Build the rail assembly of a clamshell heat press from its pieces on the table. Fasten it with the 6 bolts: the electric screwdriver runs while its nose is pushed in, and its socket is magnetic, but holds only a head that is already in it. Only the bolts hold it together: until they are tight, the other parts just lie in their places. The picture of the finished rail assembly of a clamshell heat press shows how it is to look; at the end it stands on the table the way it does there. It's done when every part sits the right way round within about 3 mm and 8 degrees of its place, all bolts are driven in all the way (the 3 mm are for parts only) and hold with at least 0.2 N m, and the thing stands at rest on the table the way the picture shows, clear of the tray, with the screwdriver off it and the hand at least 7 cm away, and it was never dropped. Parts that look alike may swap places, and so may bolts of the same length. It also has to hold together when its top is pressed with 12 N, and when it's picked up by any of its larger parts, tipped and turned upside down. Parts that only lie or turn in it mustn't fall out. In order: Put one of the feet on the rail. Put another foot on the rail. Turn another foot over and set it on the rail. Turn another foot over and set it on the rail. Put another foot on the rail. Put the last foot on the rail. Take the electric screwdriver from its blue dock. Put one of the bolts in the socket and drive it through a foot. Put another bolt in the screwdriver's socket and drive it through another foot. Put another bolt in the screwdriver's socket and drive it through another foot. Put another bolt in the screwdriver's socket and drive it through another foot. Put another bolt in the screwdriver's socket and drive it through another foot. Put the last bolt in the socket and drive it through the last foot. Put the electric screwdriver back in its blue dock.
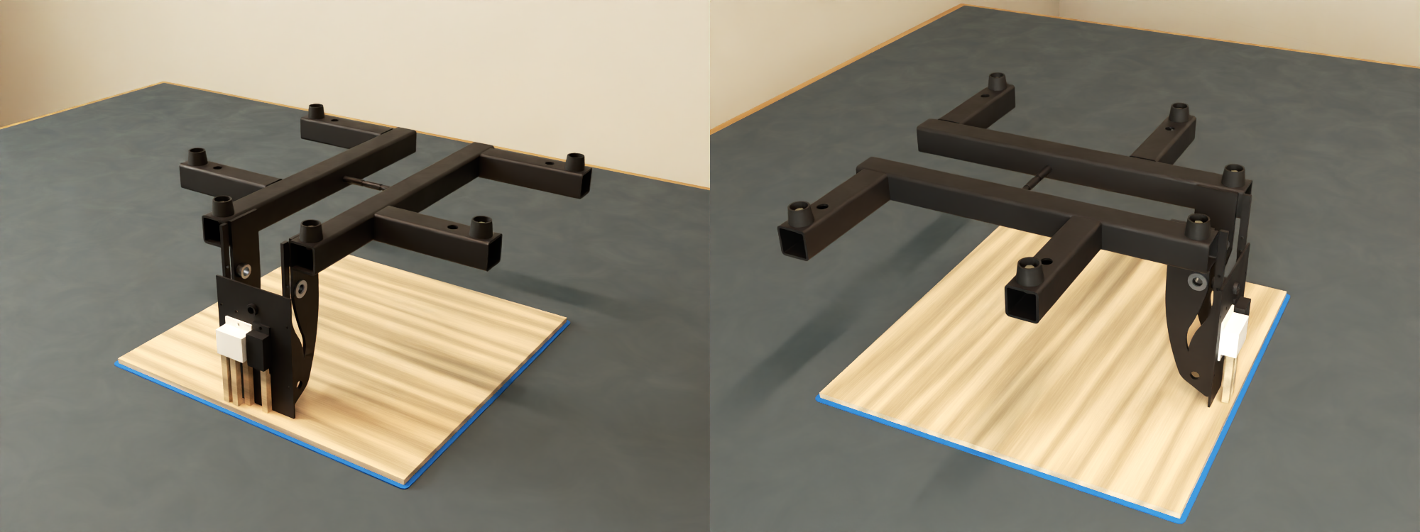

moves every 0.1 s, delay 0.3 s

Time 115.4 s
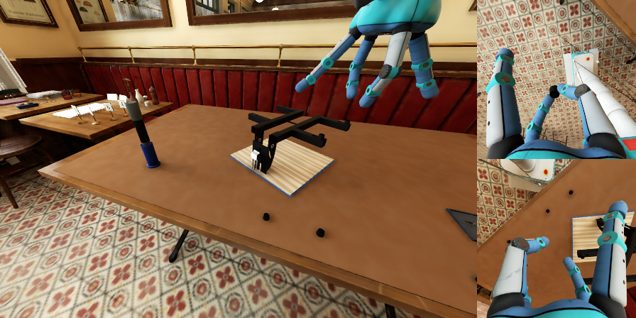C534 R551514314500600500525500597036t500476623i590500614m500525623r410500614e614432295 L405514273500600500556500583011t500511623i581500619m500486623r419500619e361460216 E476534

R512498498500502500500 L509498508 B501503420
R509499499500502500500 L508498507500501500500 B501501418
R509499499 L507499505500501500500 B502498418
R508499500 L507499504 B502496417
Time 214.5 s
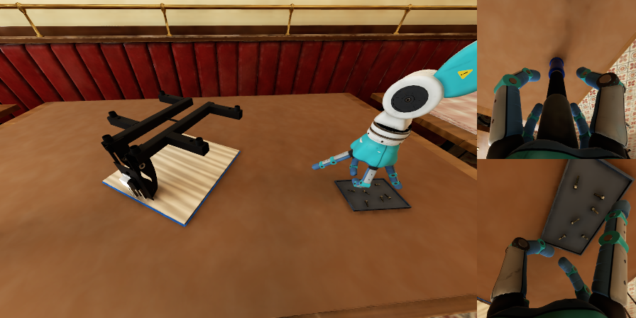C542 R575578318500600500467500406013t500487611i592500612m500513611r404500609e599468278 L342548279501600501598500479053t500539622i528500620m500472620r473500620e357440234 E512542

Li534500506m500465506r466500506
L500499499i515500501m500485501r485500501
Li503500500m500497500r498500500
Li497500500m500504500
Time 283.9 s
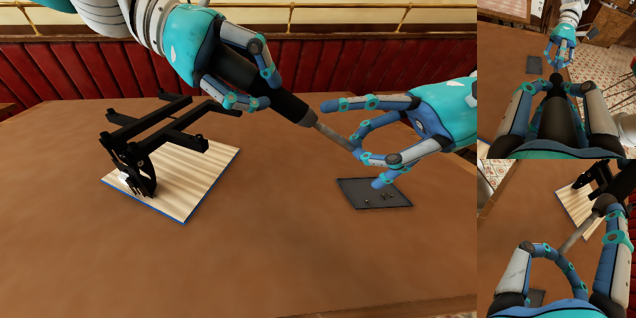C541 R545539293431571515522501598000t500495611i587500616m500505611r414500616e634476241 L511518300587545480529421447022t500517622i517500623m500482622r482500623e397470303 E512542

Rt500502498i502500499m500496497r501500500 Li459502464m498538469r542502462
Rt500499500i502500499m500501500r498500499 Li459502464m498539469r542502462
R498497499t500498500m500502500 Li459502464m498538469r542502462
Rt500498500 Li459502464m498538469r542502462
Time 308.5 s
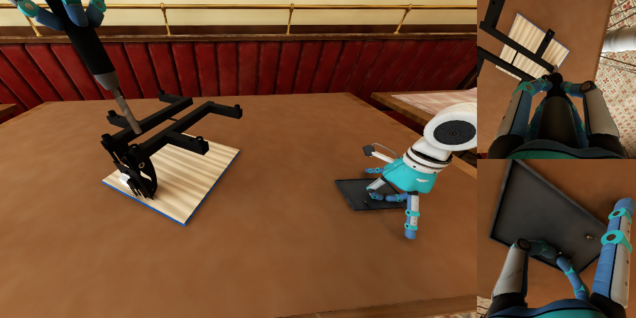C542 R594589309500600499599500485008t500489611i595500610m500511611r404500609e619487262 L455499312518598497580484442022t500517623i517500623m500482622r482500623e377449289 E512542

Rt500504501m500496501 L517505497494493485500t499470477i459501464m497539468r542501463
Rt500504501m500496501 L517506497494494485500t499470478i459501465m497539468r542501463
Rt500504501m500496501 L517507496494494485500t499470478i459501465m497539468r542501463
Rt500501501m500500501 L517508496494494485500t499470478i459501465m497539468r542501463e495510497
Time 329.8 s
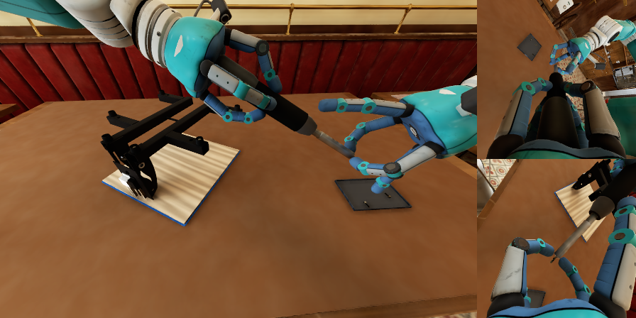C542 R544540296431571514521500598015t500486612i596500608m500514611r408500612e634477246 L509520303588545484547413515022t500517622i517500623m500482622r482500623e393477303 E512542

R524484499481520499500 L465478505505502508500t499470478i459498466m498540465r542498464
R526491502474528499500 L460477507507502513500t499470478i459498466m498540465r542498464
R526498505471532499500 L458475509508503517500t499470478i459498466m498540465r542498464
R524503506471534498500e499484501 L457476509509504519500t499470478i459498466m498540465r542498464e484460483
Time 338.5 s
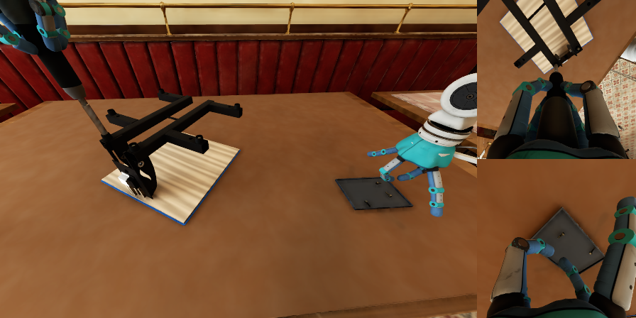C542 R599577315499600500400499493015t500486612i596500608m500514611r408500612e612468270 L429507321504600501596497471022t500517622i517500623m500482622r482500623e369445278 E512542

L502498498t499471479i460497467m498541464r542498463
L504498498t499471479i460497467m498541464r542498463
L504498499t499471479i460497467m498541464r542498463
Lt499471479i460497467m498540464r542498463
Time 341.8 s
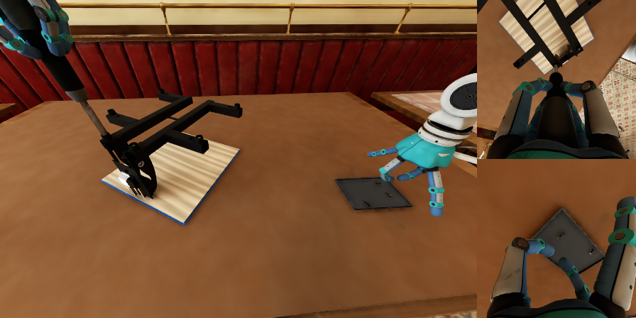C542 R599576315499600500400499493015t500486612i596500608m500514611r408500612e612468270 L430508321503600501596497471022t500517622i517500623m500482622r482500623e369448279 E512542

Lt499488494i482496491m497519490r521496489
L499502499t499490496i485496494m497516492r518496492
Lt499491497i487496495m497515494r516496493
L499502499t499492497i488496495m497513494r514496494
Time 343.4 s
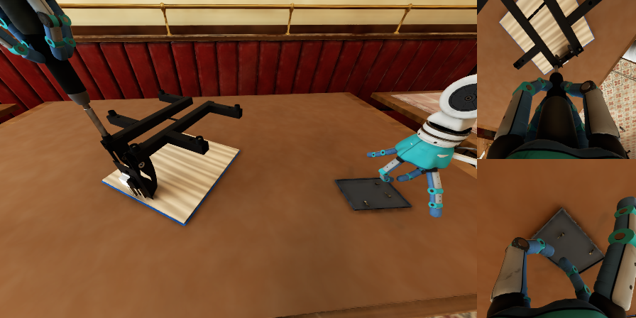C542 R599577315499600500400499493015t500486612i596500608m500514611r408500612e612468270 L430509321504600501596497471022t500517623i518500623m500482622r482500623e368452280 E512542

Lt499470478i459498465m498540466r542498464
Lt499470478i459498465m498540466r541498464
L499503498t499470478i459498465m498540466r541498465
Lt499470478i459498465m498540466r541498464
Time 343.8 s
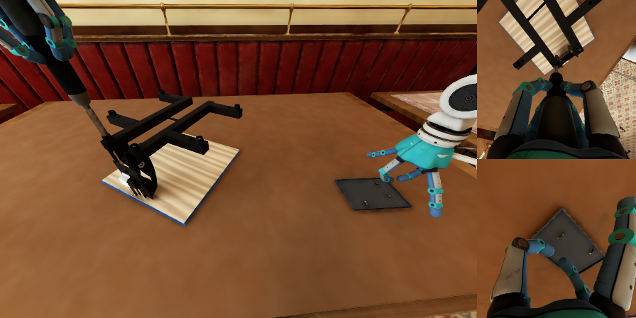C542 R599577315499600500400499493015t500486612i596500608m500514611r408500612e612468270 L430510322504600501596497471022t500517622i518500623m500482622r482500623e368452280 E512542

Lt499470478i459498465m498540466r542498464
L499502499t499470478i459498465m498540466r542498464
Lt499470478i459498465m498540466r541498464
Lt499470478i459498465m498540466r541498464
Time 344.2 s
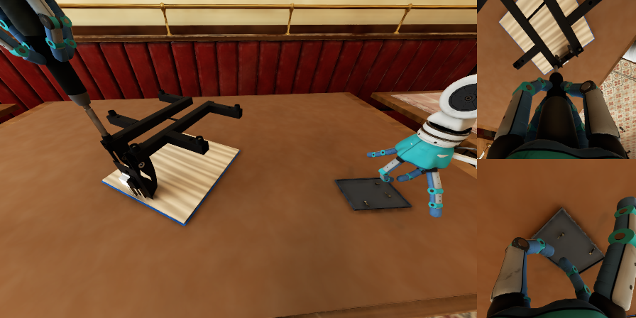C542 R599577315499600500400499493015t500486612i596500608m500514611r408500612e612468270 L430510321504600502596497471022t500517622i518500623m500482622r482500623e368452280 E512542

Lt499470478i459498465m498540466r541498464
Lt499470478i459498465m498540466r541498464
L499503499t499470478i459498465m498540466r541498464
Lt499470478i459498465m498540466r541498464
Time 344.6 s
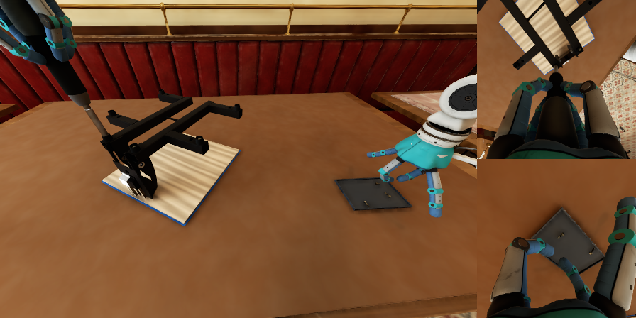C542 R599577315499600500400499493015t500486612i596500608m500514611r408500612e612468270 L430510321504600501596497471022t500517622i518500623m500482622r482500623e368452280 E512542

Lt499470478i459498465m498540466r541498464
Lt499470478i459498465m498540466r541498464
Lt499470478i459498465m498540466r541498464
Li459498464m498540466r541498464
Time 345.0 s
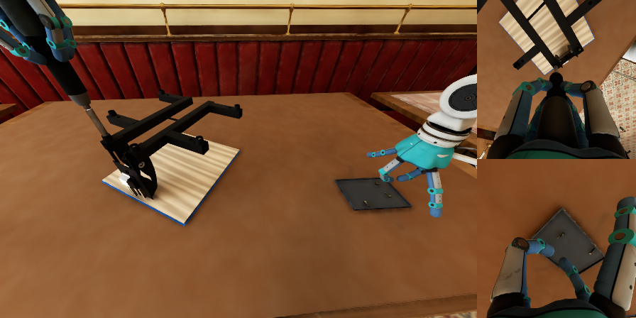C542 R599577315499600500400499493015t500486612i596500608m500514611r408500612e612468270 L430510321504600501596497471022t500517622i518500623m500482622r482500623e368452280 E512542

Li459498464m498540466r541498464
Li459498464m498540466r541498464
Li459498464m498540466r541498464
Li459498464m498540466r541498464
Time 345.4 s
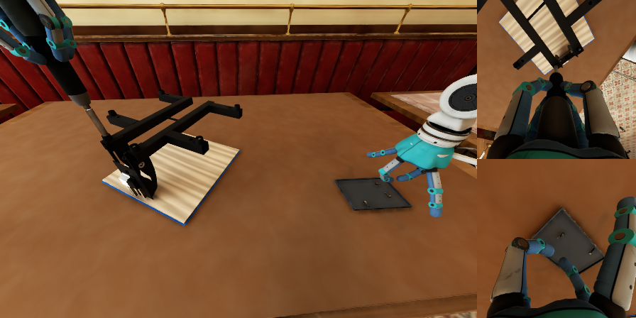C542 R599577315499600500400499493015t500486612i596500608m500514611r408500612e612468270 L430510321504600501596497471022t500517622i518500623m500482622r482500623e368452280 E512542

Li459498464m498540466r541498464
Li459498464m498540466r541498464
Li459498464m498540466r541498464
Li459498464m498540466r541498464
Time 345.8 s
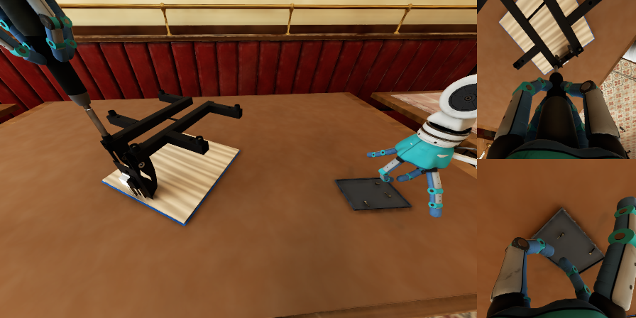C542 R599577315499600500400499493015t500486612i596500608m500514611r408500612e612468270 L430510321504600501596497471022t500517622i518500623m500482622r482500623e368452280 E512542

Li459498464m498540466r541498464
Li459498464m498540466r541498464
Li459498464m498540466r541498464
Li459498464m498540466r541498464
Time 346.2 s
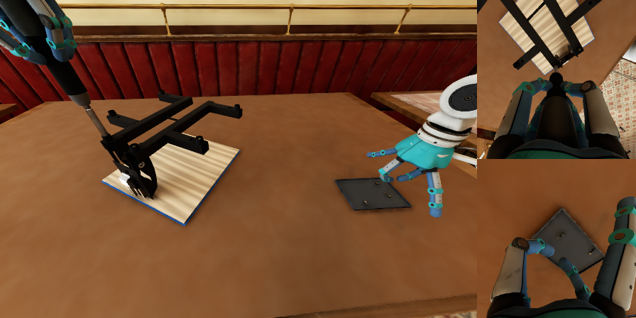C542 R599577315499600500400499493015t500486612i596500608m500514611r408500612e612468270 L430510321504600501596497471022t500517622i518500623m500482622r482500623e368452280 E512542

Li459498464m498540466r541498464
Li459498464m498540466r541498464
Li459498464m498540466r541498464
Li459498464m498540466r541498464
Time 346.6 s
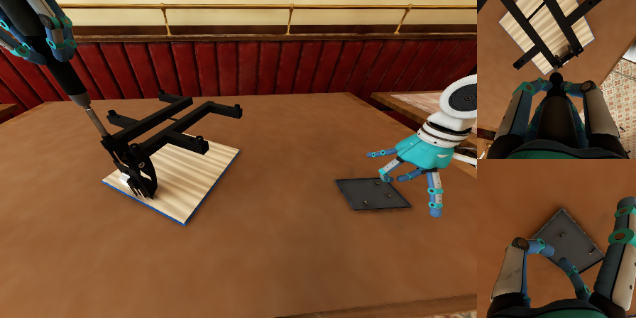C542 R599577315499600500400499493015t500486612i596500608m500514611r408500612e612468270 L430510321504600501596497471022t500517622i518500623m500482622r482500623e368452280 E512542

Li459498464m498540466r541498464
Li459498464m498540466r541498464
Li459498464m498540466r541498464
Li459498464m498540467r541498465
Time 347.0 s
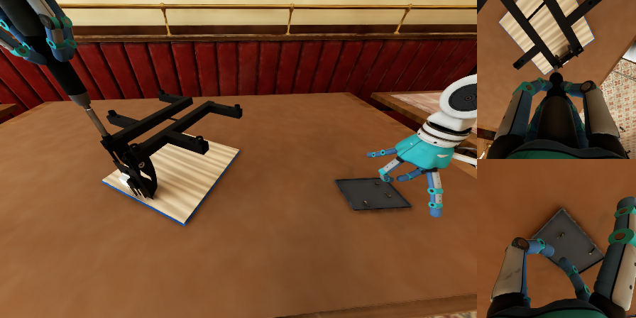C542 R599577315499600500400499493015t500486612i596500608m500514611r408500612e612468270 L430510321504600501596497471022t500517622i518500623m500482622r482500623e368452280 E512542

Li459498464m498540467r541498465
Li459498464m498540467r541498464
Li459498464m498540467r541498464
Li459498464m498540467r541498464
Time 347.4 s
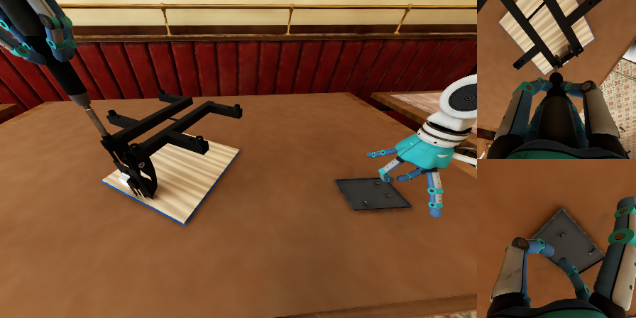C542 R599577315499600500400499493015t500486612i596500608m500514611r408500612e612468270 L430510321504600501596497471022t500517622i518500623m500482622r482500623e368452280 E512542

Li459498464m498540467r541498465
Li459498464m498540467r541498465
Li459498464m498540467r541498464
Li459498464m498540467r541498464
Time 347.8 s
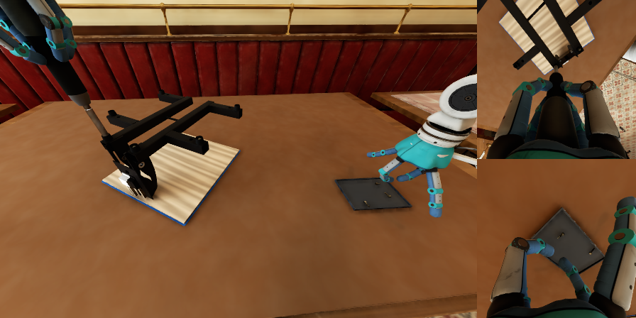C542 R599577315499600500400499493015t500486612i596500608m500514611r408500612e612468270 L430510321504600501596497471022t500517622i518500623m500482622r482500623e368452280 E512542

Li459498464m498540467r541498464
Li459498464m498540467r541498465
Li459498464m498540467r541498465
Li459498464m498540467r541498464
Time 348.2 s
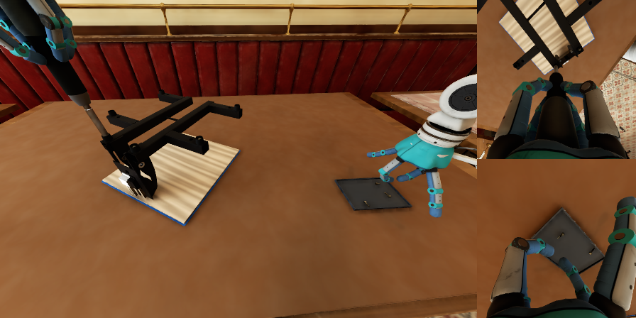C542 R599577315499600500400499493015t500486612i596500608m500514611r408500612e612468270 L430510321504600501596497471022t500517622i518500623m500482622r482500623e368452280 E512542

Li459498464m498540467r541498464
Li459498464m498540467r541498464
Li459498464m498540467r541498465
Li459498464m498540467r541498465
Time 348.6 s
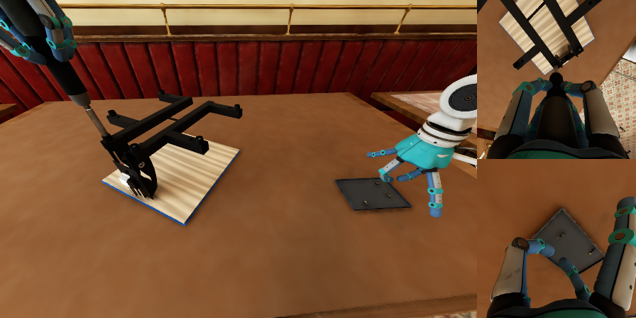C542 R599577315499600500400499493015t500486612i596500608m500514611r408500612e612468270 L430510321504600501596497471022t500517622i518500623m500482622r482500623e368452280 E512542

Li459498464m498540467r541498464
Li459498464m498539467r541498464
Li459498464m498539467r541498465
Li459498464m498539467r541498465
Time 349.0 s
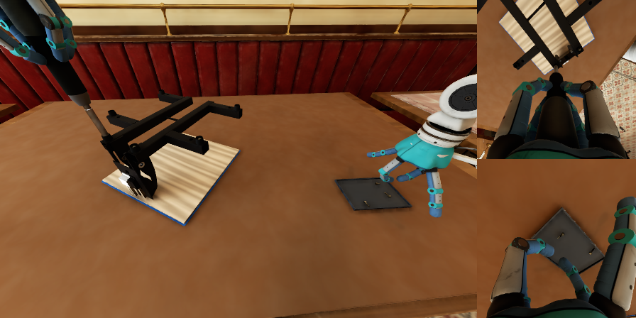C542 R599577315499600500400499493015t500486612i596500608m500514611r408500612e612468270 L430510321504600501596497471022t500517622i518500623m500482622r482500623e368452280 E512542

Li458498464m498539467r541498464
Li458498464m498539467r541498464
Li458498464m498539467r541498465
Li458498464m498539467r541498465
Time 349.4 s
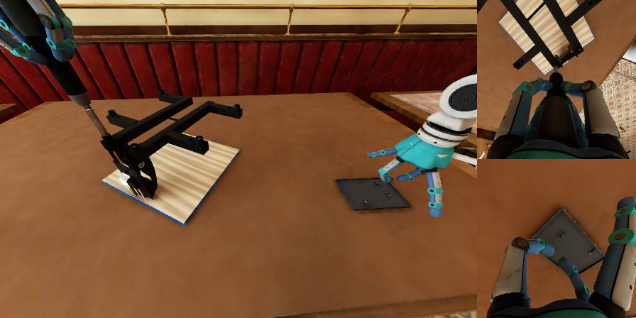C542 R599577315499600500400499493015t500486612i596500608m500514611r408500612e612468270 L430510321504600501596497471022t500517622i518500623m500482622r482500623e368452280 E512542

Li458498464m498539468r541498465
Li458498464m498539468r541498465
Li458498464m498539468r541498465
Li458498464m498539468r541498465
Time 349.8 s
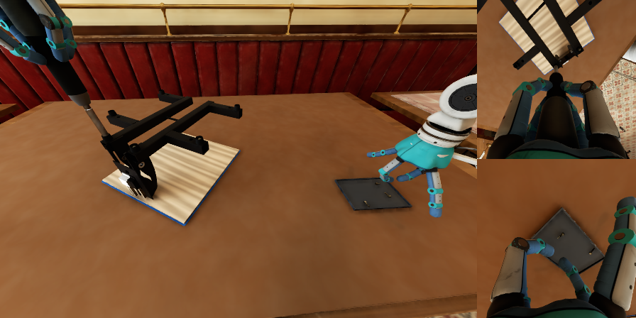C542 R599577315499600500400499493015t500486612i596500608m500514611r408500612e612468270 L430510321504600501596497471022t500517622i518500623m500482622r482500623e368452280 E512542

Li458498464m498539468r541498465
Li458498464m498539468r541498465
Li458498464m498539468r541498465
Li458498464m499539468r541498465
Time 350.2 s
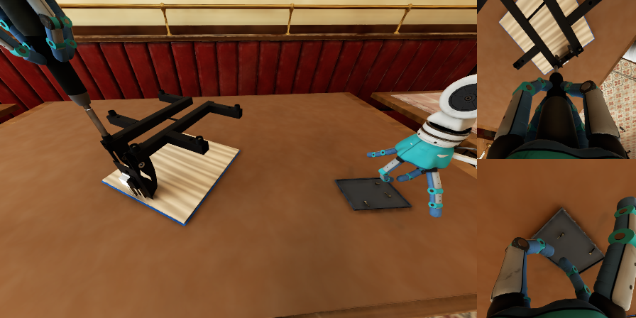C542 R599577315499600500400499493015t500486612i596500608m500514611r408500612e612468270 L430510321504600501596497471022t500517622i518500623m500482622r482500623e368452280 E512542

Li458498464m499539468r541498465
Li458498464m499539468r541498465
Li458498464m499539468r541498465
Li458498464m499539468r541498465
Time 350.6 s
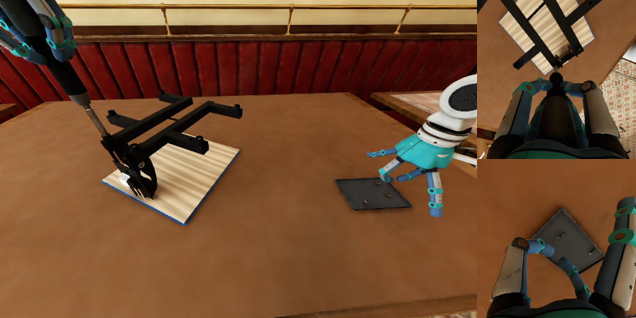C542 R599577315499600500400499493015t500486612i596500608m500514611r408500612e612468270 L430510321504600501596497471022t500517622i518500623m500482622r482500623e368452280 E512542

Li458498464m499539468r541498465
Li458498464m499539468r541498465
Li458498464m499539468r541498465
Li458498464m499539468r541498465
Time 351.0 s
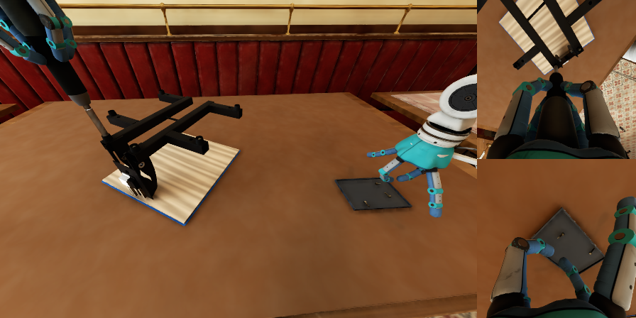C542 R599577315499600500400499493015t500486612i596500608m500514611r408500612e612468270 L430510321504600501596497471022t500517622i518500623m500482622r482500623e368452280 E512542

Li458498464m499539468r541498465
R500503498 L499498499i458498463m499539468r541498465
R500508497 L499492499i458498463m499539468r541498465
R500514495e503515497 L499484499i458498463m499539468r541498465
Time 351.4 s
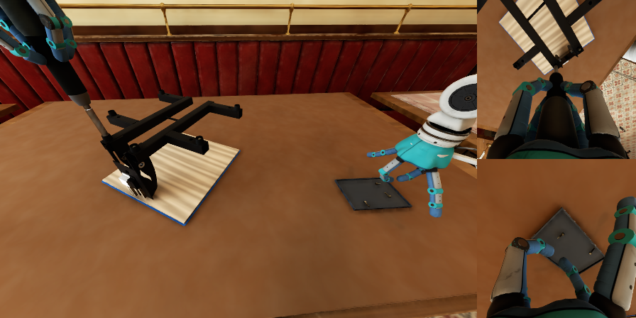C542 R599577315499600500400499493015t500486612i596500608m500514611r408500612e612468270 L430510321504600501596497471022t500517622i518500623m500482622r482500623e368452280 E512542

R501519493 L500475499i458498463m499539468r541498465
R502518493 L506472497500500497500i458498463m499539468r541498465
R502514497 L513477495499500493500i458498463m499539468r541498465
R501509500501500499500 L521486494497499488500i458498463m499539468r541498465
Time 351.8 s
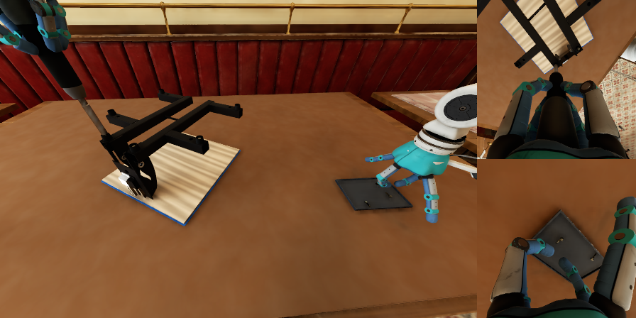C542 R599583313499600499400499493015t500486612i596500608m500514611r408500612e613474269 L430504321503600501596497471022t500517622i518500623m500482622r482500623e369450279 E512542

R499506500 L529492493496498485500i458498463m499539468r541498465
L532497491496499484500i458498463m499539468r541498465
Rt500501500m500499500r496500496 L531501490496499483500i458498463m499539468r541498465
R500500499t500504500m500496500 L530504491496499482500i458498463m499539468r541498465
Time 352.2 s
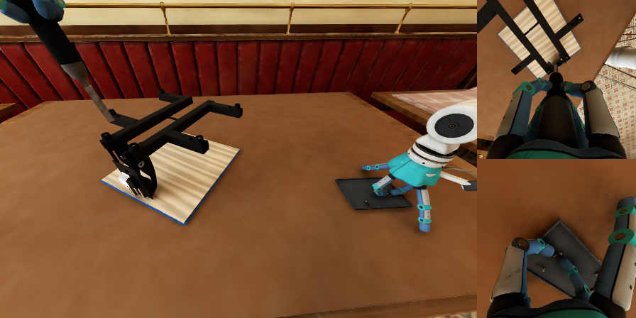C542 R600588313500600500400500493014t500486611i596500608m500514611r408500612e611478270 L439498319520598497594481472022t500517622i518500623m500482622r482500623e369449280 E512542

L528506491496499483500i458498463m499539468r541498465e498506500
Rt500504501m500496501 L527507491496499483500i458498463m499539468r541498465
Rt500504501m500496501 L527507491496498483500i458498463m499539468r541498465
Rt500504501m500496501 L527508491495499483500i458498463m499539468r541498465
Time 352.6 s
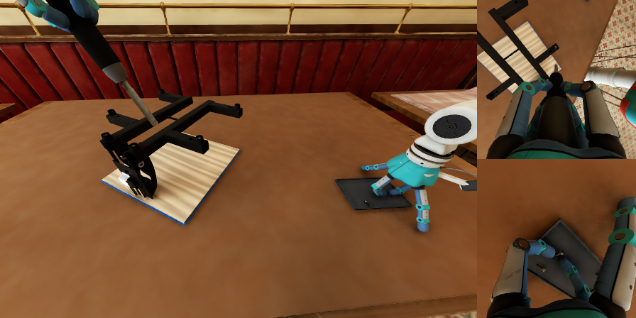C542 R599588313500600500400500493008t500490610i596500608m500511610r408500612e611478270 L453500315544590492586456476022t500517622i518500623m500482622r482500623e369453280 E512542

Rt500504501m500496501 L528508491495499483500i458498463m499539468r541498465
Rt500504500m500496500 L529510491495499483500i458498463m499539468r541498465
Rt500501499i500500501m500497498r496500497 L530510490496499483500i458498463m499539468r541498465
Rt500502497i498500502m500495496r498500498 L532511491496499483500i458498463m499539468r541498465
